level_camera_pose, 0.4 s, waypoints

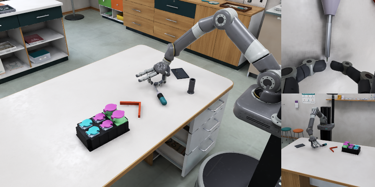R 95 894 1400, -45 88 -13, -85 -47 -25, 8, tips 0 -17 157, 30 124 158, 0 15 160, -30 125 157. Base. Camera 915, 1 57 82, 100 -1 0
R524724600455588487415453475008t500500500i500500500m500500500r500500500 B500500500

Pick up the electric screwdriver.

R524712601455588487415453475008i500502498
